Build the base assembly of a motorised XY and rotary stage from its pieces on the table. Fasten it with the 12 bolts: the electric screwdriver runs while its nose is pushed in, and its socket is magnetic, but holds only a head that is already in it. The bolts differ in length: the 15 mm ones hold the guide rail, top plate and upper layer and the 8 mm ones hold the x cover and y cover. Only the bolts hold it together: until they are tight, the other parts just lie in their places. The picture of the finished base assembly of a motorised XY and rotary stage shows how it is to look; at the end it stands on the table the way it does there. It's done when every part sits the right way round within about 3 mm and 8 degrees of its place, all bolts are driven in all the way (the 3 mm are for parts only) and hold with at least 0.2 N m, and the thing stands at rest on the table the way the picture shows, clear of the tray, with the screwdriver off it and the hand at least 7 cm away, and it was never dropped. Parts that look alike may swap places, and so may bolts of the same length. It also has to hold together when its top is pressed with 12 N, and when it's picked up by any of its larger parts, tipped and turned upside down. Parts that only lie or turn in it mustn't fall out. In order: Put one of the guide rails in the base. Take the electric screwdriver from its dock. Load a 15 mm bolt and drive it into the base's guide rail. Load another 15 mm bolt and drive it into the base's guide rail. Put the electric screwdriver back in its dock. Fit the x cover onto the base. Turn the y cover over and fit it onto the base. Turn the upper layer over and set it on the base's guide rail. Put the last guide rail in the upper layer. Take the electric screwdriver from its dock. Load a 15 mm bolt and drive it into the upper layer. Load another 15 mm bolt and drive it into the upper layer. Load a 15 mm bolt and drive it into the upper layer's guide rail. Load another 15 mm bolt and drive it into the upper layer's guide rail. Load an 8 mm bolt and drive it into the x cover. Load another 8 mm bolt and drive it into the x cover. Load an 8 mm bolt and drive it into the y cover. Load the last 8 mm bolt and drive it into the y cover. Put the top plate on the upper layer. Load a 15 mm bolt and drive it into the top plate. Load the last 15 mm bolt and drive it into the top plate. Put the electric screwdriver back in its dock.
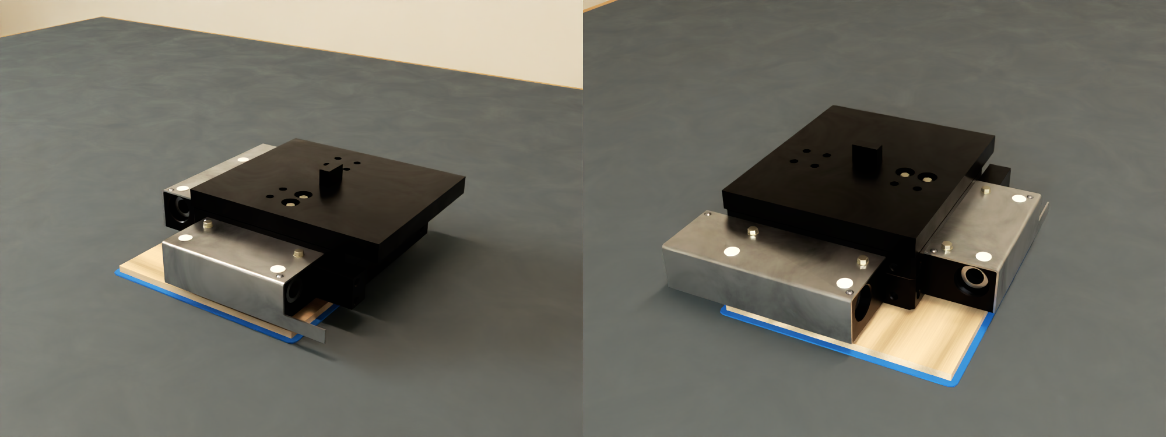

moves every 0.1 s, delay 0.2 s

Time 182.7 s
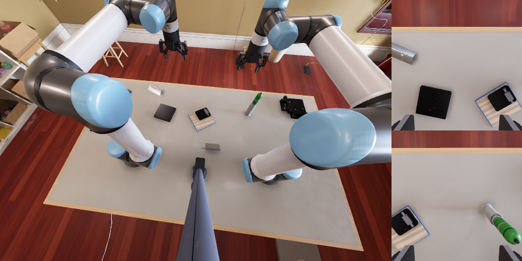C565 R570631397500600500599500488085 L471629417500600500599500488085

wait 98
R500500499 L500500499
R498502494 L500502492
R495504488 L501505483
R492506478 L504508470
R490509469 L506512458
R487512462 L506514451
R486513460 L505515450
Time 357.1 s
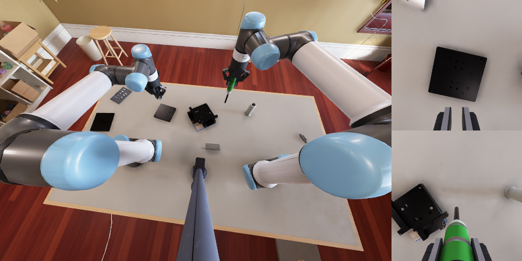C565 R553638381499600501599501488031 L443665381500600500599500488012

R554493499
R554494500
R552494501
R548494500499500499500
R536495500
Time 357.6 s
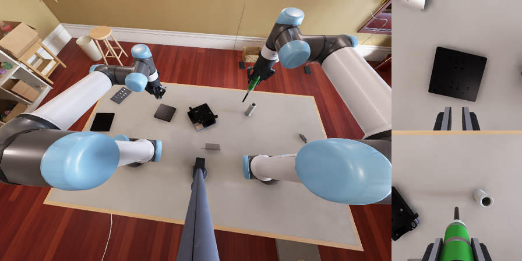C565 R582635381498600501599502488031 L443665381500600500599500488012

R523496501
R510498501
hold
hold
hold
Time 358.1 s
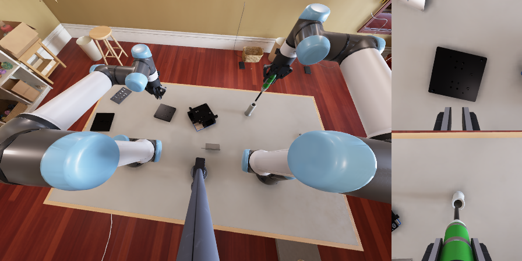C565 R598633381499600500599501488031 L443665381500600500599500488012

R500499500
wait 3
R500503500
R500508500
R500515500
R500522501
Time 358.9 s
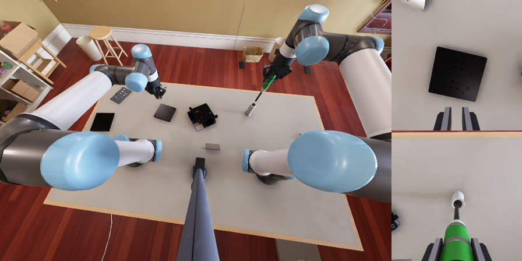C565 R598634381499600500599501488031 L443665381500600500599500488012

R501528500
R501531500
R501533500
R501534499
R501533499
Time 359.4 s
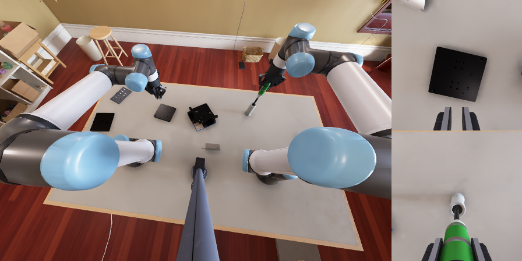C565 R598648381499600500599501488031 L443665381500600500599500488012

R500533500
R499528500
R499521500
R499514500
R499509500
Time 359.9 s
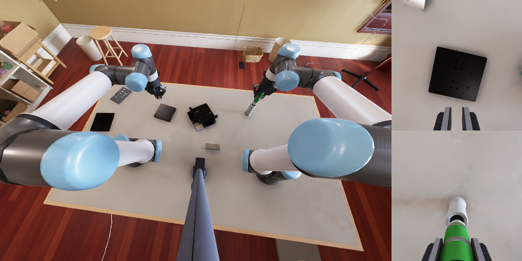C565 R599666381499600500599501488031 L443665381500600500599500488012

R500505500
R500503500
R500502500
hold
hold
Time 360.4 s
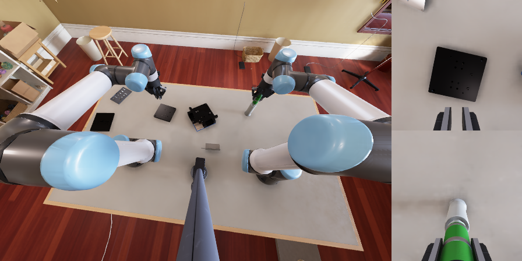C565 R598670381500600500599500488031 L443665381500600500599500488012

hold
hold
R499501500501500500527
hold
R500501500
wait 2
R500501500
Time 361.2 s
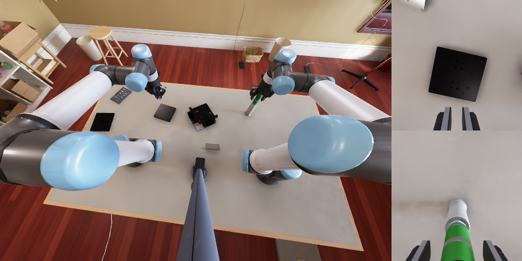C565 R598670381500600501599500488059 L443665381500600500599500488012

R500500500
R500498500
R500494500
R500484500
R500475500
R501468501
R500466500
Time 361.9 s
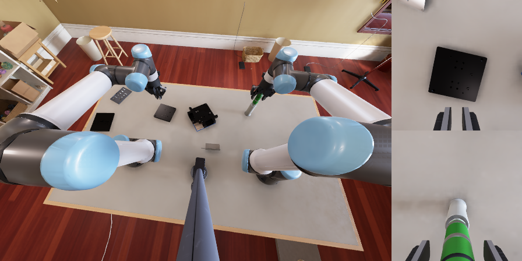C565 R598667381500600501599501488058 L443665381500600500599500488012

R500466500
R500469500
R500477500
R500486500
R500495501
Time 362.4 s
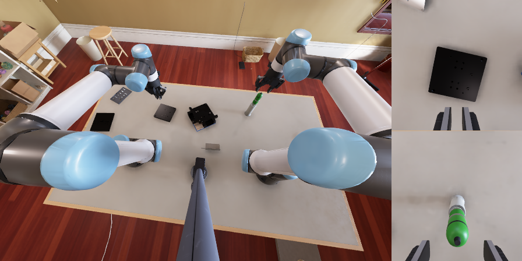C565 R598649381500600501599500488058 L443665381500600500599500488012

hold
hold
hold
hold
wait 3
R500501499 L500501501500501500496
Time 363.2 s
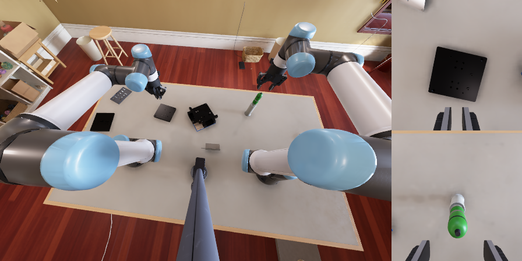C565 R598646381500600501599501488058 L443665381500600500599500488012

R498506495 L499502504502504500500
R495513489 L498504509504509502500
R492522480 L497507515506517504500
R490529473499500500500 L496510520508522505500
R489532470 L496511522509525506500
R490531472 L496511522509525507500
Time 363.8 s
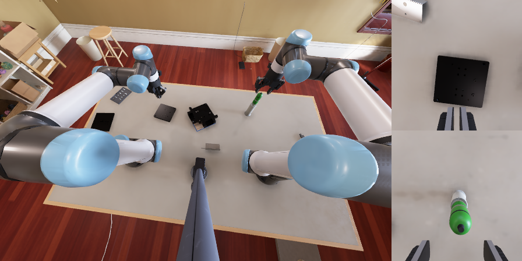C565 R596651376500600501599501488058 L442667385498600505596504474006

R493523479 L495511523510525508500
R495514486 L496512524510525509500
R497506493 L496512524509525510500
R499502498 L496512523509524511500
L495512523509524512500
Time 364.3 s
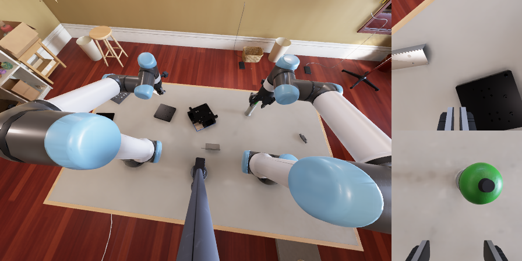C565 R592665363500600500599500488058 L440673397491597524573523435006

L495511523508523513500
L495510522508522514500
L496510522508522515500
L496511523507521515500
L496512523507520516500
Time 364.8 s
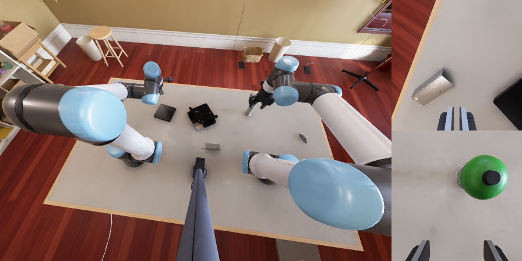C565 R592666363500600500599500488058 L437679410484589543531545417006

L497511523507519517500
L497510523506518517500
L496510523506517518500
L496510520505515517500
L497508515504512513500
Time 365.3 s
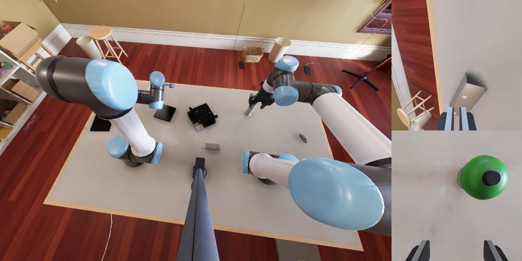C565 R592666363500600500599500488058 L435685422478578559484557419006

L498505510503508508500
L499503505
L499501502
hold
hold
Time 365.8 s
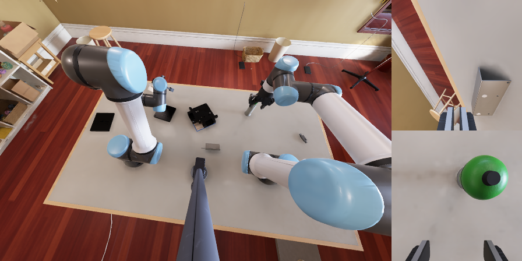C565 R592666363500600500599500488058 L434688429475570567458555428006

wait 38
L500502500
L501506500
L502512499
L505519499501500501500
L506525499
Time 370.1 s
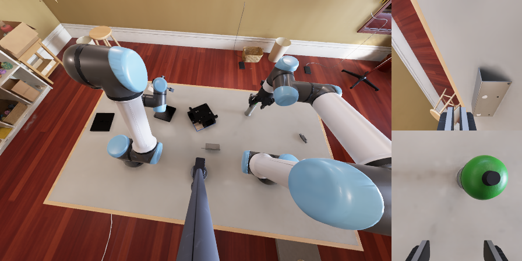C565 R592666363500600500599500488058 L434689429475570568458555428006

L506527499
L505526500
L503520500
L501515501
L500511501
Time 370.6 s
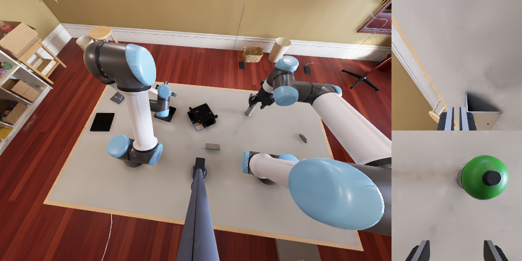C565 R592666363500600500599500488058 L437702429475569568458555428006

L499508501
L499505500
L499503500
hold
hold
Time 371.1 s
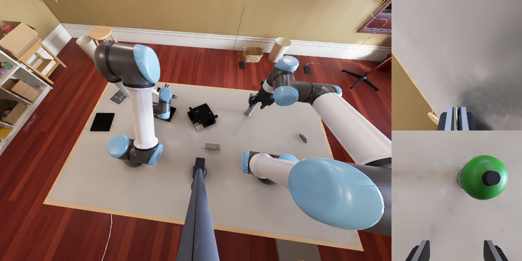C565 R592666363500600500599500488058 L437707429475569568458555428006

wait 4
L499501501
L497501502
L496500503
L495500503
L495501503
L496501502
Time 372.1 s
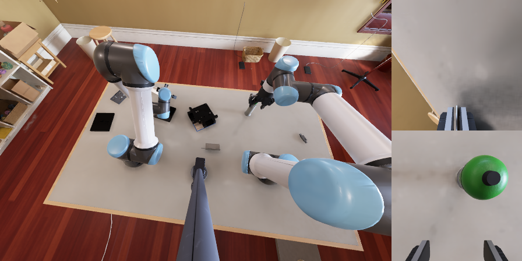C565 R592666363500600500599500488058 L435707430475569568458556428006

hold
hold
hold
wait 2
L499501501500500500494
hold
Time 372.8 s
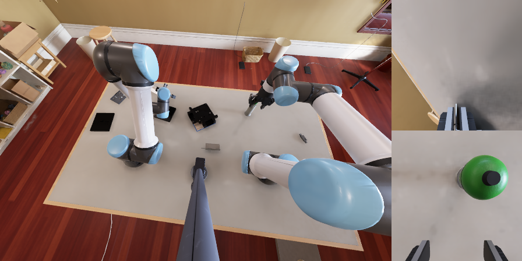C565 R592666363500600500599500488058 L434707430475569568458556428006

hold
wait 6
L500500500
L500500500498500501500
L500500501496500502500
L501500502493500504500
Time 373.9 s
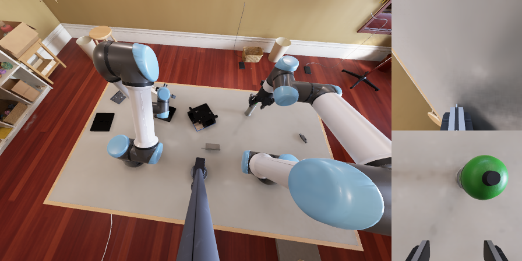C565 R592666363500600500599500488058 L434707430475569568458556428000

L502500502489500506500
L502499503486501507500
L503499503485501508500
L503499503484500508500
L503499503484500508500
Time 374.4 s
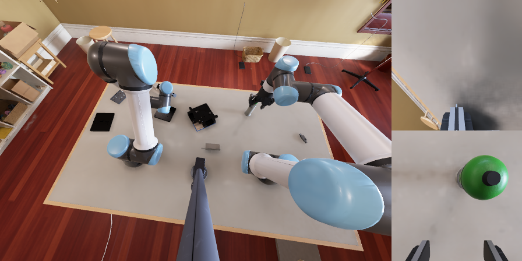C565 R592666363500600500599500488058 L434707431468576557453539421000

L502499503485501508500
L502499503487501507500
L501499502490500506500
L501499501493500504500
hold
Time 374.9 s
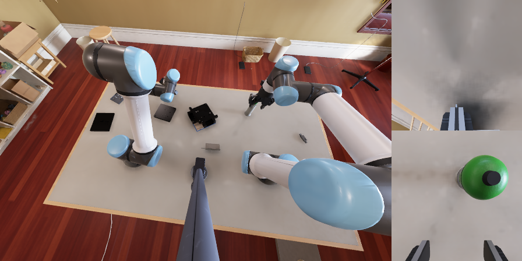C565 R592666363500600500599500488058 L436707433455583534450508414000

hold
hold
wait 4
L500499500
L500497500
L500491499
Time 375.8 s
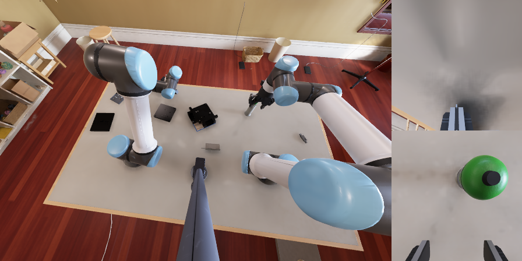C565 R592666363500600500599500488058 L436706433453583529449501414000

L500484499
L500474499
L501465500
L501459500
L500459499
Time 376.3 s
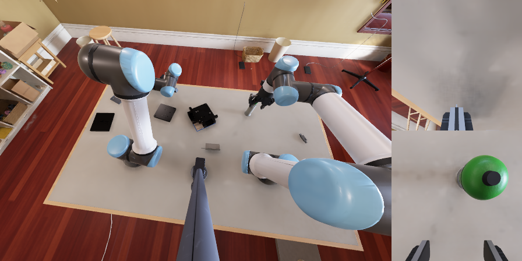C565 R592666363500600500599500488058 L436700433453583529449501414000

L500466500
L500478501
L500489501499500501500
L500496501
hold
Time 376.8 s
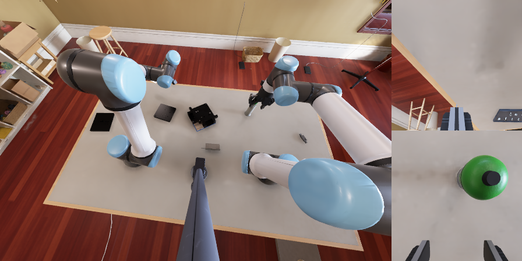C565 R592666363499600500599500488058 L436681433453583529449501414000

hold
hold
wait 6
L500500499500499500500
L502499496500495500500
L505499493500490500500
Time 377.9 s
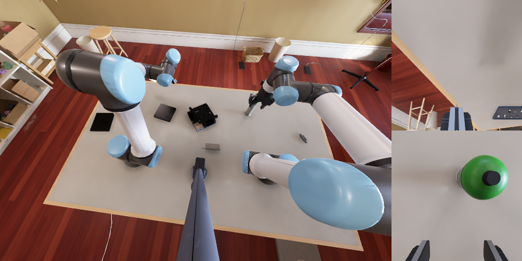C565 R592666363500600500599500488058 L436680433452583528449500414000

L509500488500483500500
L511501484500477500500
L513500483499474501500
L513500482498473500500
L514500481499472500500
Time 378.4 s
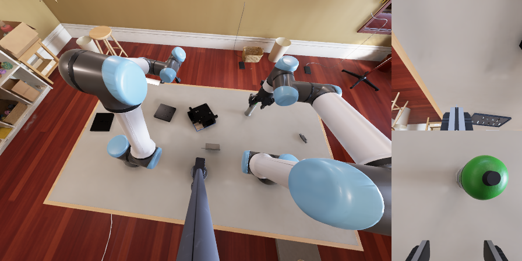C565 R592666363500600500599500488058 L440680427446583514477501403000

L515501481499472500500
L516501482498472500500
L516501482498472500500
L515501481498472500500
L515501481499472500500
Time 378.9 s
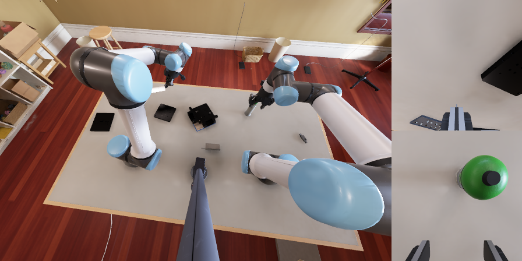C565 R592666363500600500599500488058 L448681417447583485528500404000

L515502481499472500500
L515502481498472500500
L514502481498472499500
L514501481499472499500
L515501481499472500500
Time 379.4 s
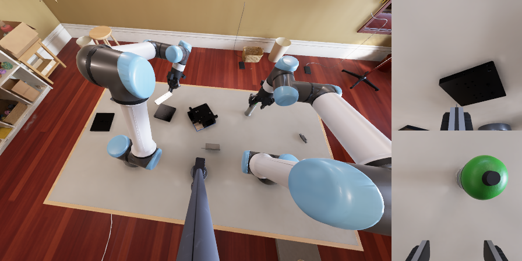C565 R592666363500600500599500488058 L456682407461583459572499430000

L515500482498472500500
L515500482498472500500
L515500483499472499500
L515500483499472499500
R500500500500500499500 L515500483499472500500
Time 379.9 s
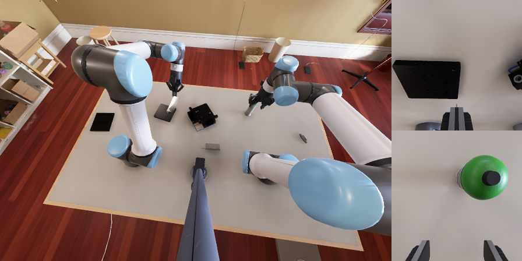C565 R592666363499600500599501488058 L464682397486582444597499475000

L515501483499473500500
L516502483499473500500
L515503484500474500500
L513508486500477500500
L508518491500485499500
